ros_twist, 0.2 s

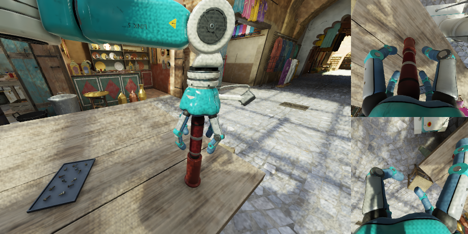R 374 -297 278, 0 0 -100, 76 65 0, 34, tips 0 -24 111, 96 0 108, 0 23 111, -91 0 113. L 409 -10 150, 1 0 -100, -76 -65 0, 70, tips 0 42 123, 41 0 123, 0 -41 123, -41 0 123. Base. Head 7 25. Camera 168 12 319, 90 11 -42, 13 -99 0

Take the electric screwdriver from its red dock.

right_twist: {linear: {x: 0.000, y: 0.000, z: 0.000}, angular: {x: 0.00, y: 0.00, z: 0.00}}
right_gripper: {position: 0.034}
right_thumb: {thumb_x: 0.000, thumb_y: 0.000, thumb_z: 0.000}
right_index: {index_x: 0.000, index_y: 0.000, index_z: 0.000}
right_middle: {middle_x: 0.000, middle_y: 0.000, middle_z: 0.000}
right_ring: {ring_x: 0.000, ring_y: 0.000, ring_z: 0.000}
left_twist: {linear: {x: 0.003, y: 0.005, z: -0.015}, angular: {x: 0.00, y: 0.00, z: 0.00}}
left_gripper: {position: 0.070}
left_thumb: {thumb_x: 0.000, thumb_y: 0.000, thumb_z: 0.000}
left_index: {index_x: 0.000, index_y: 0.000, index_z: 0.000}
left_middle: {middle_x: 0.000, middle_y: 0.000, middle_z: 0.000}
left_ring: {ring_x: 0.000, ring_y: 0.000, ring_z: 0.000}
cmd_vel: {linear: {x: 0.000, y: 0.000}, angular: {z: 0.00}}
head: {pan: 0.00, tilt: 0.00}
